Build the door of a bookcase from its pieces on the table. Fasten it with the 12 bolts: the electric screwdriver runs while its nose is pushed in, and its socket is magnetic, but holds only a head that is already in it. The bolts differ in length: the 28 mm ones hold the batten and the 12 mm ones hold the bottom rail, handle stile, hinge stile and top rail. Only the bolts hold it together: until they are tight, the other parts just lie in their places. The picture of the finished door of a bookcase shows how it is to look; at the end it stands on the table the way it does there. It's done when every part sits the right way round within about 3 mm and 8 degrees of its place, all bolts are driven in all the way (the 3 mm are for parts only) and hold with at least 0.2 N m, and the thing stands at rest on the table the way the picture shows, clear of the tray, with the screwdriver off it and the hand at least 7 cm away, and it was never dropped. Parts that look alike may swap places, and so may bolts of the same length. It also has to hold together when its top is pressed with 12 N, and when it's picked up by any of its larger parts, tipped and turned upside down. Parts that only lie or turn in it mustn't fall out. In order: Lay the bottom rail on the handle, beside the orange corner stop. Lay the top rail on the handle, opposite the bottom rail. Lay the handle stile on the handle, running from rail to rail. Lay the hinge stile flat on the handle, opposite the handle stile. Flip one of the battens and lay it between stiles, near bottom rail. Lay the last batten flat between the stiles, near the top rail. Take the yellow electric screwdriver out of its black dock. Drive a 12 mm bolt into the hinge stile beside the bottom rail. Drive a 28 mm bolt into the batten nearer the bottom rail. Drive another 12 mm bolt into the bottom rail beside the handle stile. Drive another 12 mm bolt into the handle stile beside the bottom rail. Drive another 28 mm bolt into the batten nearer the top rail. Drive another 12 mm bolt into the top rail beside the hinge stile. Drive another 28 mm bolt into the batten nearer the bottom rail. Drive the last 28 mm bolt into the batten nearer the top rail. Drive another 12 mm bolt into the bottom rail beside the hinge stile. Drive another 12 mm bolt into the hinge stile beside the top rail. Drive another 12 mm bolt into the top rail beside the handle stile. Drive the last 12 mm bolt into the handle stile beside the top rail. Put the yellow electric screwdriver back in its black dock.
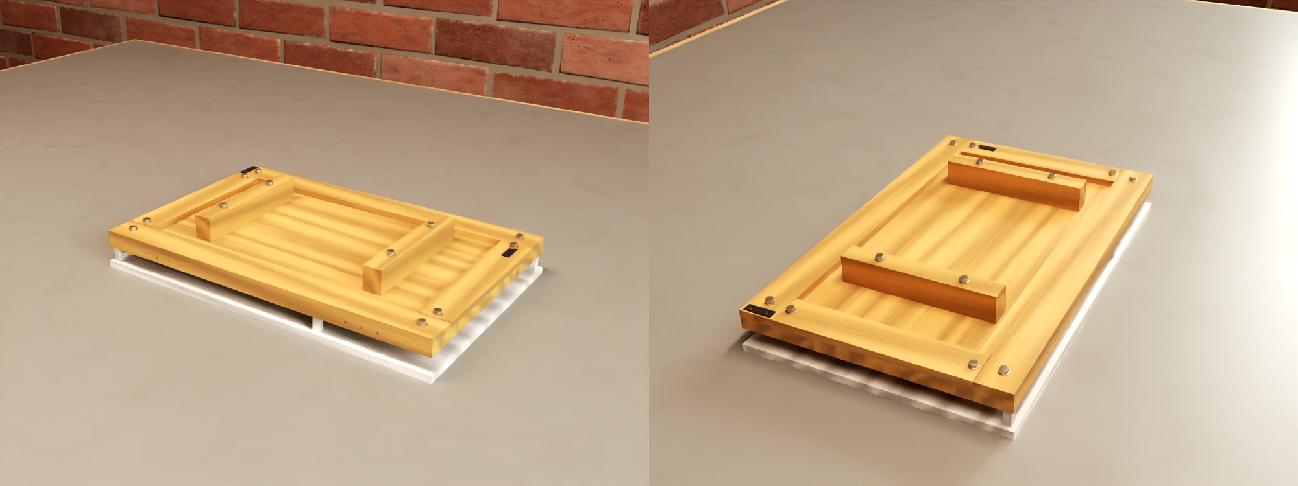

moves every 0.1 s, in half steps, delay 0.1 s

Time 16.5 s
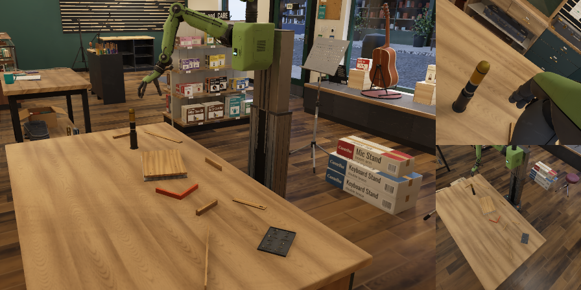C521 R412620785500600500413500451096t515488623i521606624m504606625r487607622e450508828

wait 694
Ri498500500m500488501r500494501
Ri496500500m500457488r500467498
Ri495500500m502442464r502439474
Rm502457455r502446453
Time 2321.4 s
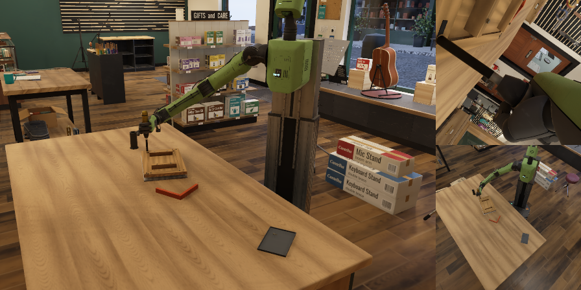C521 R400649708410505457544504410000t535565602i520539566m505538566r490536560e492606767

R504496498501498502500
R507496491509498505500
R512496478517496510500
R516498472523498514500
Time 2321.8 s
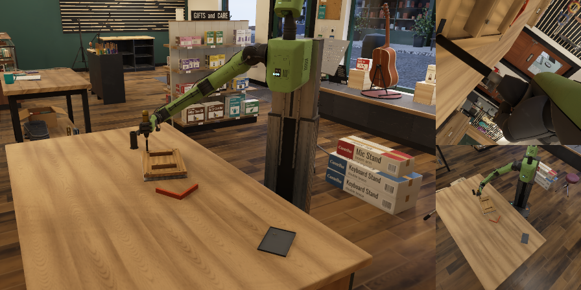C521 R401648707411504455545509411000t535565602i520539566m506538566r490536559e492604768

R518500471525500514500
R517500473525502514500
R514502475522502512500
R512502478520504511500
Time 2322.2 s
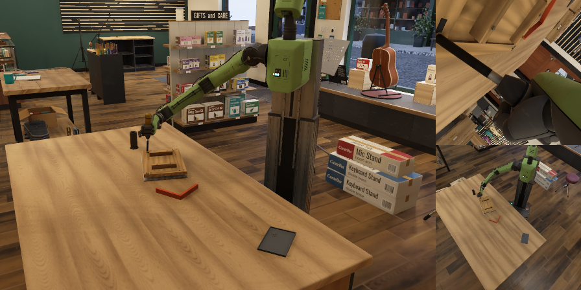C521 R405648701410503456543529415000t535565602i520539566m506538566r490536559e493602773

R513502479520504511500
R512502482518504512500
R510502483517504510500
R508496488513502505500m500508495
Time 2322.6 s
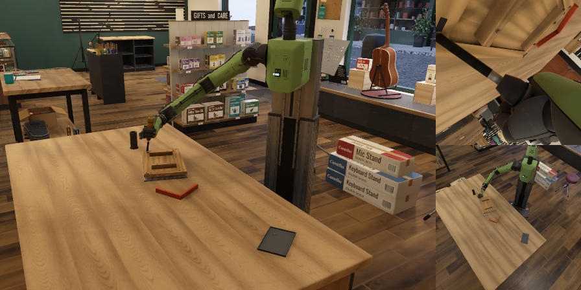C521 R407649697409500459537544418000t535565602i520539566m506538566r490536559e494602774

R506486493507498501500
R508476499506494498500
R513470501506492493500
R527478502510490487500
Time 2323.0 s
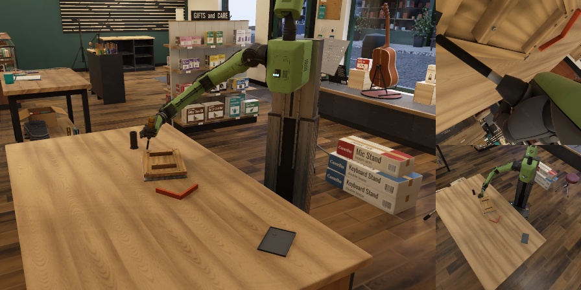C521 R408646696409501458537550422000t535565602i520539566m506538566r490536559e492599776

R533492502511492485500i501508492
R526498500508494488500
hold
hold
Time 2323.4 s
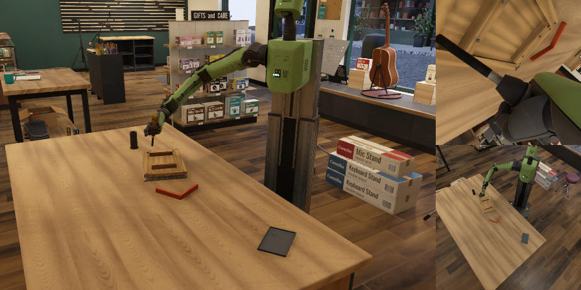C521 R413645696412511453545551427000t535565602i520539566m506538566r490536559e489589780

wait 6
R503498501
hold
hold
hold
Ri500508491
hold
Rm499508494
hold
hold
hold
Rm500508495
hold
hold
hold
hold
hold
Ri501508492
hold
hold
hold
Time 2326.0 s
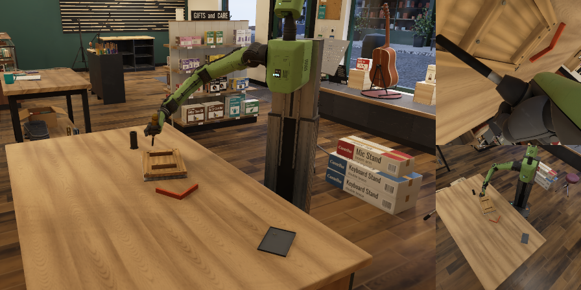C521 R413645696412511453546551427000t535565602i520539566m506538566r490536559e489589780

hold
hold
hold
hold
Rm501508494
hold
hold
hold
hold
hold
Rm499508495
hold
hold
Ri501508491
hold
hold
hold
hold
hold
hold
Rm500508494
hold
hold
hold
hold
hold
hold
hold
hold
hold
hold
hold
hold
hold
hold
Rm500508495
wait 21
Rm500508494
hold
hold
hold
hold
Rr500508495
hold
hold
hold
hold
Rr499508494
Ri500508492
hold
hold
hold
Rm500508495
hold
Ri501508491
hold
hold
hold
hold
hold
hold
hold
Rr499508494
hold
hold
Rm499508494
hold
hold
hold
Rm500508494
hold
hold
hold
hold
hold
hold
hold
hold
hold
Rm501508495
hold
hold
hold
hold
hold
Ri501508491m499508494
hold
hold
hold
hold
hold
hold
hold
hold
hold
hold
hold
hold
hold
hold
Rm500508495
hold
hold
hold
hold
hold
hold
hold
hold
Rm501508494
hold
hold
Rm500508494
hold
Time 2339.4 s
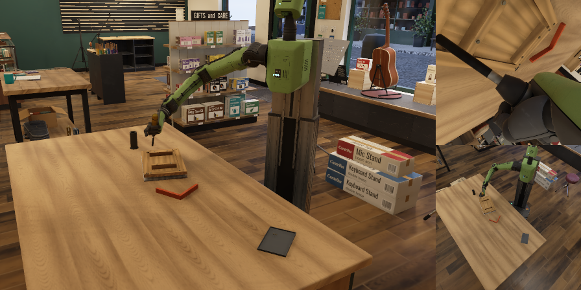C521 R413645696412511453546551427000t535565602i520539566m505538566r490536559e489589780

hold
hold
Rm499508494
hold
hold
hold
hold
Rm500508495
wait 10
Rr500508493
hold
hold
hold
hold
Rr499508494
hold
hold
Rm500508494
hold
hold
Ri500508492
hold
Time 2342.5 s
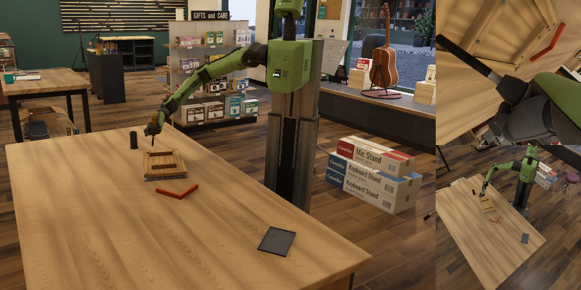C521 R413645696412511453546551427000t535565602i520539566m506538566r490536559e489589780

hold
hold
hold
Rm500508495
hold
Ri501508492r499508495
hold
hold
hold
hold
hold
hold
Ri501508491
hold
hold
Rr499508494
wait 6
Rm499508494
hold
hold
Rm500508494
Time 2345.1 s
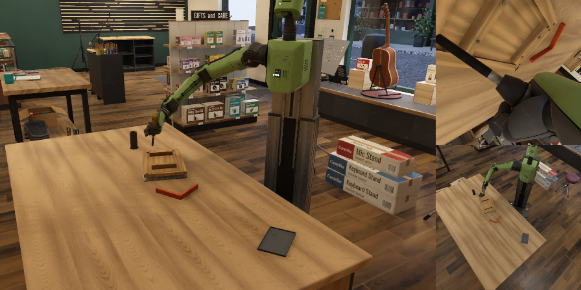C521 R413645696412511453546551427000t535565602i520539566m505538566r490536560e489589780

Rr500507493
hold
hold
hold
hold
Rr499508494
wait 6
Rm500508495
Rr499508495
hold
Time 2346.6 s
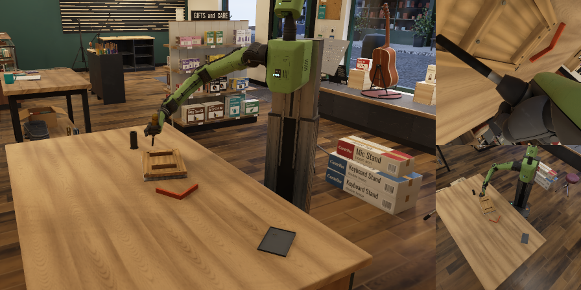C521 R413645696412511453546551427000t535565602i520539566m505538566r490536559e489589780

hold
hold
hold
hold
hold
hold
hold
Rm501508494
hold
hold
Rm500508494r500508494
hold
hold
hold
Rm499508494
hold
hold
Rr499508494
hold
hold
hold
hold
hold
hold
Rm500508495
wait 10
Rr499508494
Rm500508494
hold
hold
hold
hold
hold
hold
hold
hold
Ri500508492
hold
hold
hold
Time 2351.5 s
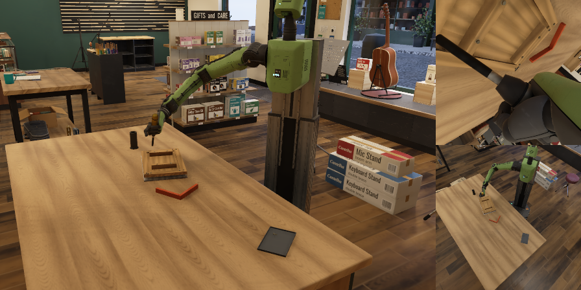C521 R413645696412511453546551427000t535565602i520539566m505538566r490536559e489589780

hold
hold
hold
hold
Ri501508491
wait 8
R501490502501496497500
R499478503500490494500
R497466503499482492500
R500460504498476490500m500508495
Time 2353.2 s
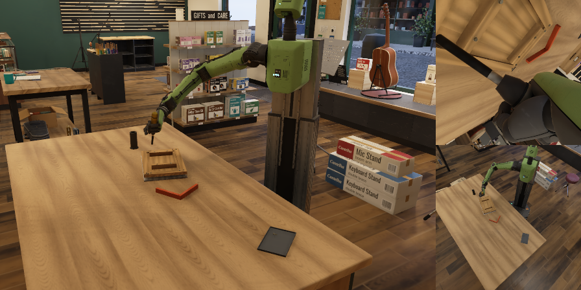C521 R413642696415513449550549429000t535565602i520539566m505538566r490536559e487586780

R502460504500476489500
R502466504501480491500
R501476502502488495500
R500488500501494497500
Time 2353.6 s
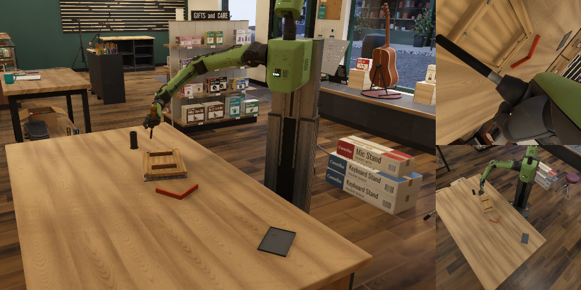C521 R413635696425517436563545438000t535565602i520539566m506538566r490536560e483576778

hold
hold
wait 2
B500500502
R506496493i501508491m500508494 B500500508
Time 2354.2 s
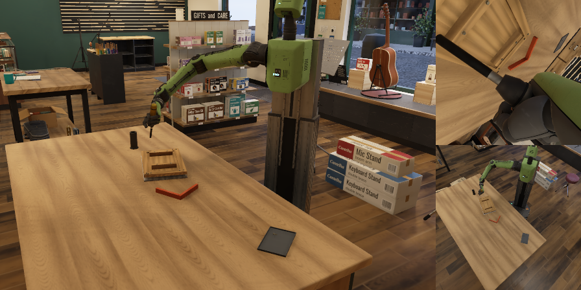C521 R413635696426518435564545438000t535565602i520539566m506538566r490536560e482574778

R512492482500498500500 B500500518
R521486467500496500500 B500500529
R529484460502494499500 B500500539
R532482461502494499500 B500500547
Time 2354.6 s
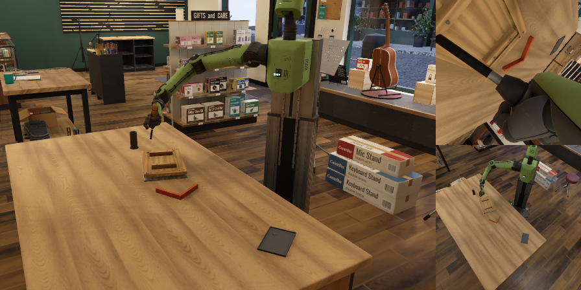C521 R417634685430517431568545442000t535565602i520539566m506538566r490536559e480574772

R532484467503494501500 B500500555
R530484473501494502500 B500500562
R530484477500494500500 B500500569
R528486480500494500500 B500500574
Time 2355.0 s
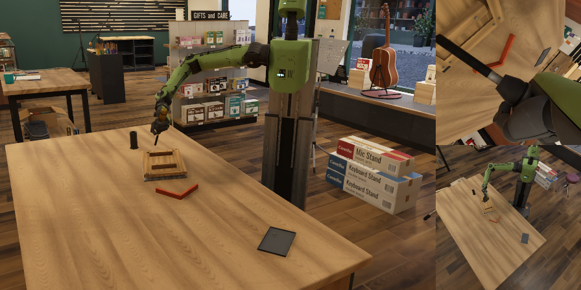C521 R433630651444517419577546457000t535565602i520539566m506538566r490536559e473571753

R525486483 B500500579
R523490488502496499500 B500500582
R519490492 B500500583
R514494497 B500500585
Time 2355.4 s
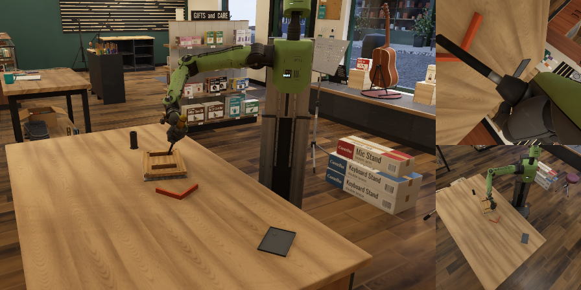C521 R460628613467517407586547478000t535565602i520539566m506538566r490536559e470569723

R510494498500498500500 B500500585
B500500584
R500498500 B500500580
R494500502m499508495 B500500577
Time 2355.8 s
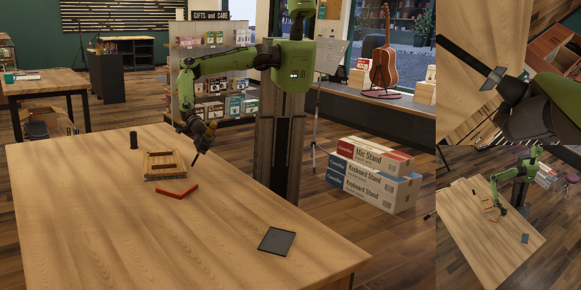C521 R494627583492517402588547500000t535565602i520539566m506538566r490536559e475569692

R488504503502502499500 B500500572
R484506502i501508492 B500500567
R478508500502504499500 B500500560
R473508498502504499500 B500500552
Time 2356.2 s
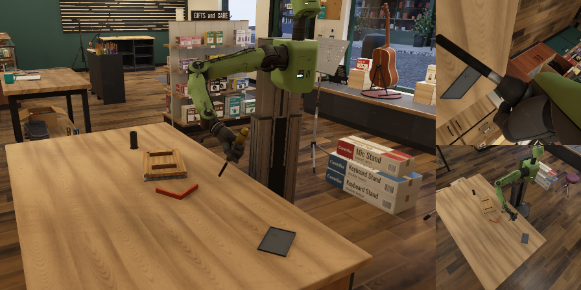C521 R524628564512517402587546518000t535565602i520539566m505538566r490536559e485569667

R467510498502506499500 B500500543
R462512498502506499500 B500500534
R460512497502506499500 B500500524
R455514497502506499500m500508494 B500500514
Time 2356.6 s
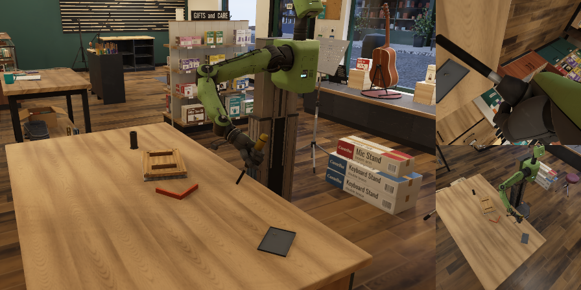C521 R540631555521517404585546527000t535565602i520539566m505538566r490536559e494571654

R453514496502506499500r500508494 B501500505
R454512497502506499500 B506500501
R464510497 B514500500
R481506497503502501500m500508495 B523500499
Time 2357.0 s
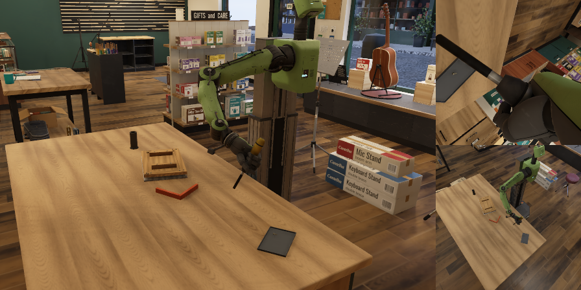C521 R535634552519517403586545525000t535565602i520539566m505538566r491536559e496574652

R493504494 B532500499
B540500500
Rr499508494 B548500500
B554500500
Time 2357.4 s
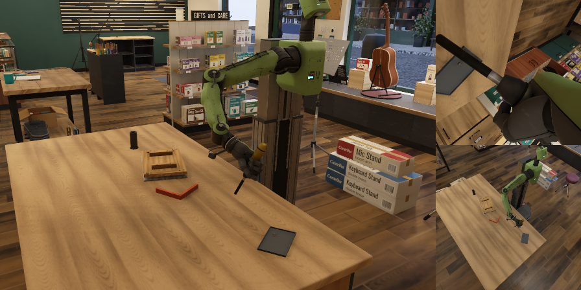C521 R537635540519518403586545525000t535565602i520539566m505538566r491536559e502574641

B560500500
B565500500
B569500500
B571500500
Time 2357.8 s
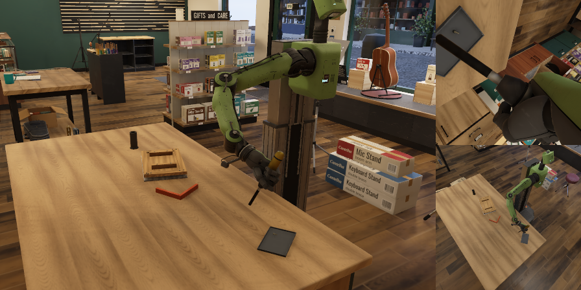C521 R549635519518518403586545525000t535565602i520539566m505538566r491536559e514574620

B573500500
B574500499
B573500499
B570500500
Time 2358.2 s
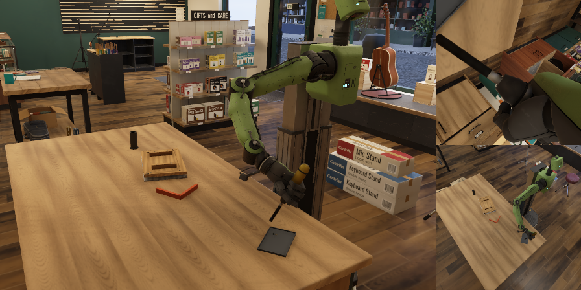C521 R564635493518518403586545525000t535565602i520539566m505538566r491536559e529574594

B567500500
B563500500
B558500500
B552500500
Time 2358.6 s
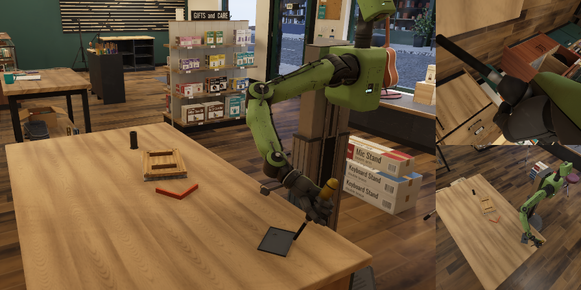C521 R578635468518518403586545525000t535565602i520539566m505538566r491536559e542574569

B545500500
B537500500
B529500500
Rr499508495 B520500500
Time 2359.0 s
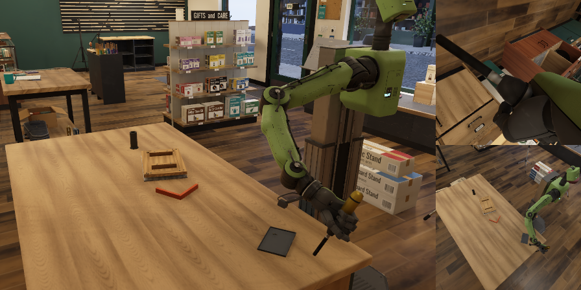C521 R587635450518518403586545525000t535565602i520539566m505538566r491536559e551574552

B511500500
Ri500508491m501508495
hold
hold
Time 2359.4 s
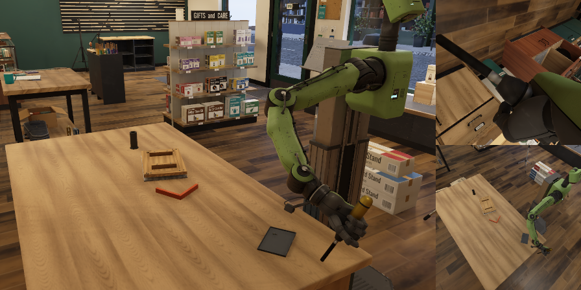C521 R590635446518518403586545525000t535565602i520539566m506538566r490536560e554574547

Rm500508494
hold
hold
Rr499508494
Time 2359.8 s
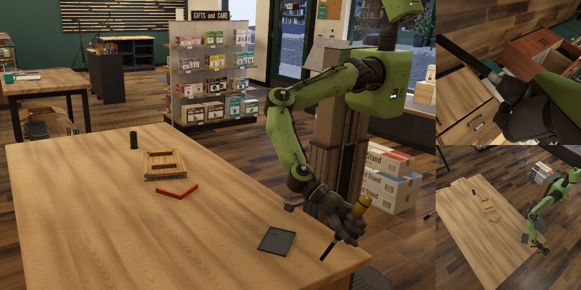C521 R590635446518518403586545525000t535565602i520539566m506538566r490536560e554574547

Rm499508494
hold
hold
hold
hold
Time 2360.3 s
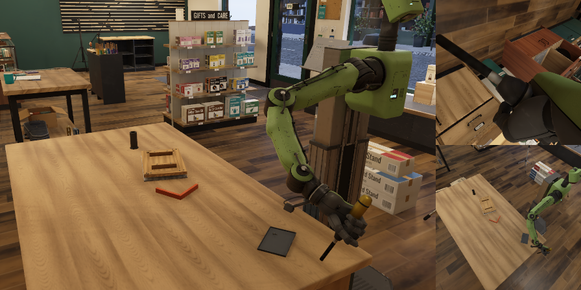C521 R590635446518518403586545525000t535565602i520539566m505538566r490536559e554574547

R501496502i501508492
R501486502m500508495
R501472502
R501456502e500458500
R501444502e500446500
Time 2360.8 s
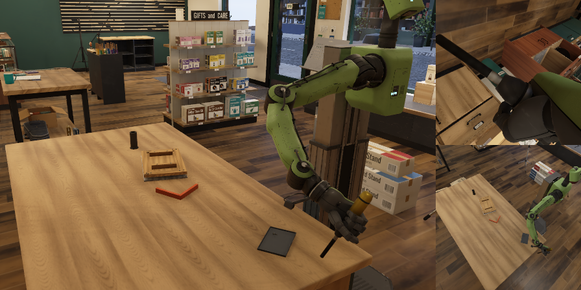C521 R589631446518518403586545525000t535565602i520539566m505538566r490536560e554572547

R501436502e500438500
R501432502e501432502
R500432504e500432504
R500436506e499434507
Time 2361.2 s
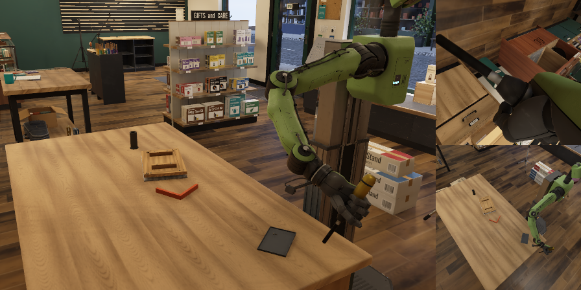C521 R590619445520519404585545526000t535565602i520539566m505538566r490536560e554560546

R502444510e497442510
R500458511e498454512
R500474511e498470512
hold
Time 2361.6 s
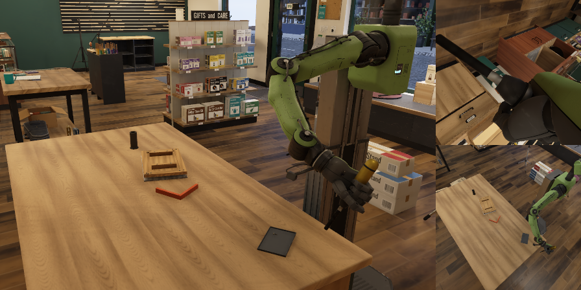C521 R590609445520519404585545526000t535565602i520539566m505538566r490536560e554550546

Rr500508494
hold
hold
hold
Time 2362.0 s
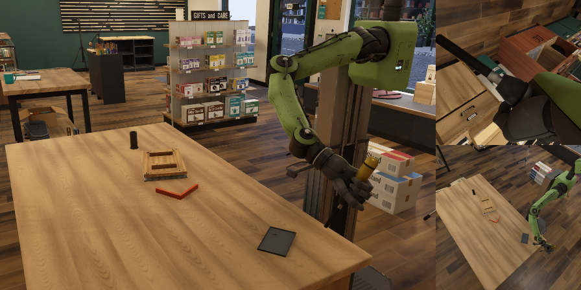C521 R590609446518518403586545525000t535565602i520539566m505538566r491536559e554548547

hold
R498500501503504501500
R497506499506510500500
R496514500511518500500
R492522501514526498500
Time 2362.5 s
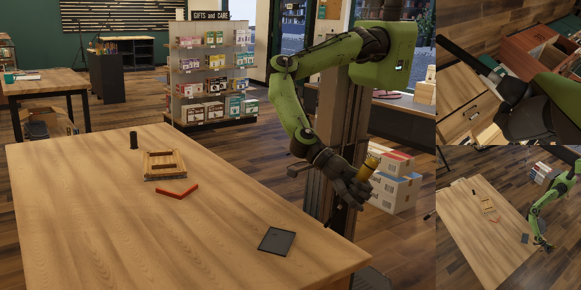C521 R589609446515520403586545523000t535565602i520539566m505538566r491536559e554548547

R490526502516530498500i501508491
R487526505516532498500m501508494r499508494
R485526506516534496500
R483526511516534496500
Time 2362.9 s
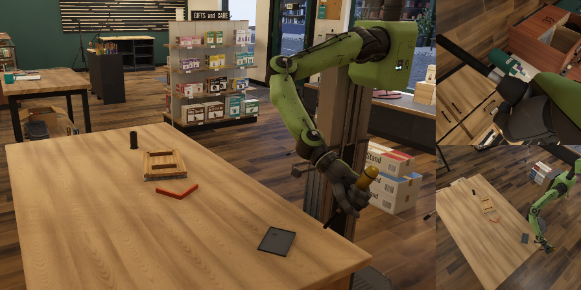C521 R586615446496529404590542509000t535565602i520539566m506538566r491536559e554549548

R482526514516534496500
R481522517514536497500
R480522519513536495500m499508495
R477524522511536495500
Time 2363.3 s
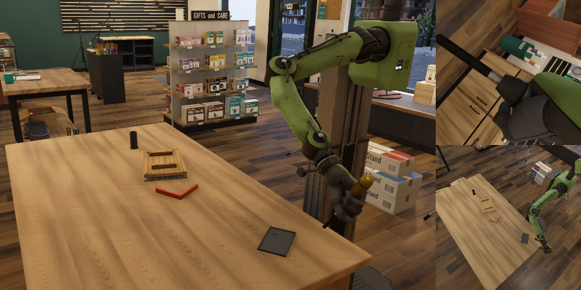C521 R581621449474539412591539490000t535565602i520539566m506538566r490536559e554549549

R473524524510536494500
R475522528510536494500
R474520530508536494500
R472522533508536494500
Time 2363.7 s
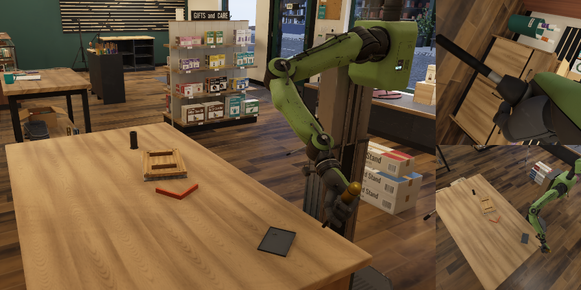C521 R575627454454546424588537469000t535565602i520539566m505538566r490536559e553551551

R469524534508536493500
R470524536506538493500
R468522539506538493500
R468522543506538493500
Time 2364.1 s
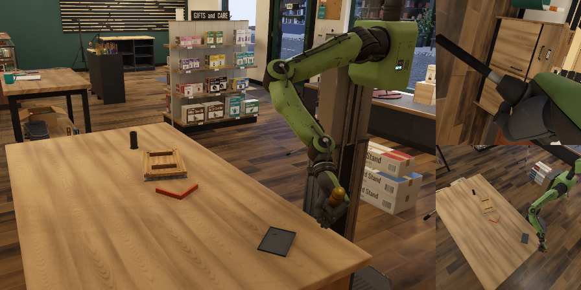C521 R568632462438552441578535449000t535565602i520539566m505538566r490536559e553553553

R467522546504536494500m500508494
R467524546504538494500
R465524547503538492500
R465524551503538492500i501508492
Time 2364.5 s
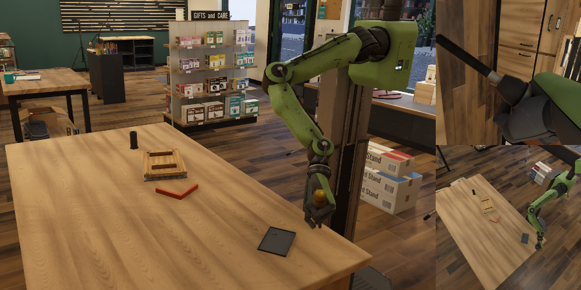C521 R561638471427556460564533430000t535565602i520539566m505538566r490536559e552556556

R464526554501536493500
R466528555501536491500
R465530558501538491500
R464530560499538492500
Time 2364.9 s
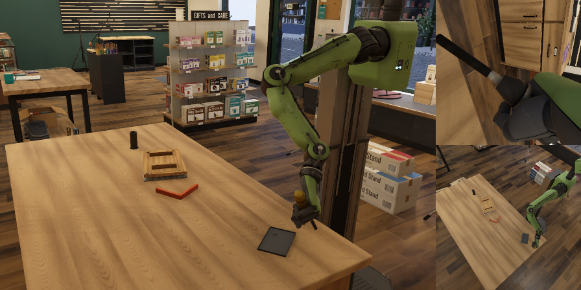C521 R553643482423560480545530416000t535565602i520539566m506538566r490536559e552558559

R462532561499538492500
R459534564498536490500
R458540567497536488500
R457542569497536488500
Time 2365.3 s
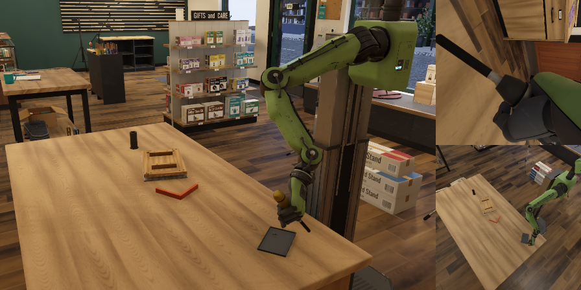C521 R545650495424564500522526406000t535565602i520539566m506538566r490536559e551560564

R454546573497536488500r499508495
R452548574497534486500
R451552576496532484500
R453550575495528483500
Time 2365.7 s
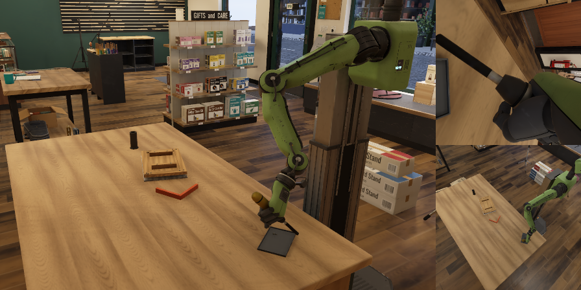C521 R535660510431571516500522403000t535565602i520539566m506538566r490536560e551564571

R454548577497524482500
R452546578497522482500
R457544578496520480500m500508495
R464538575496518480500
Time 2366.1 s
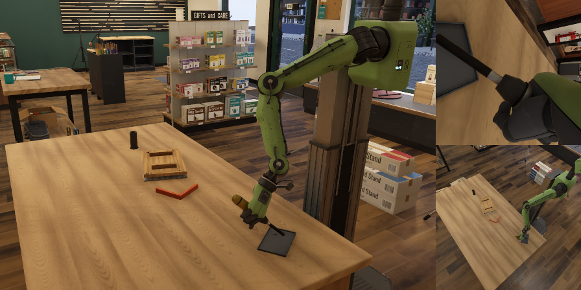C521 R526671526444579526485521403000t535565602i520539566m506538566r490536560e551566579

R475530564498514484500i500508491
R481522553499512487500
R490512532498508490500r499508494
R495504515
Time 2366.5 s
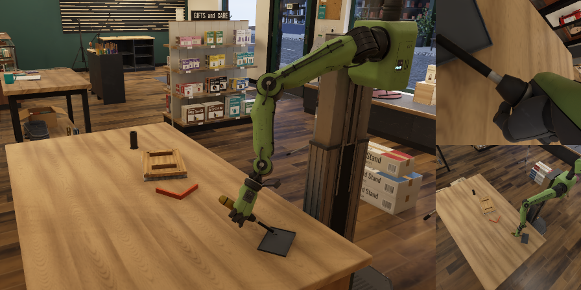C521 R520679540457585529477521405000t535565602i520539566m506538566r490536560e552568585

hold
hold
Ri501508491
Rm500508494
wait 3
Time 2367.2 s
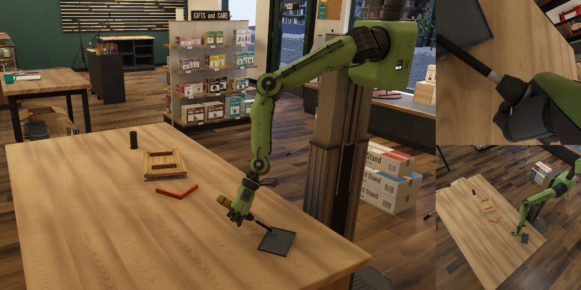C521 R519680542459586530476521405000t535565602i520539566m506538566r490536560e552568586

hold
Rr500507493
Rm499508494
hold
hold
Rm500508494
hold
Rr499508494
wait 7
Rm500508495
Rr499508495
hold
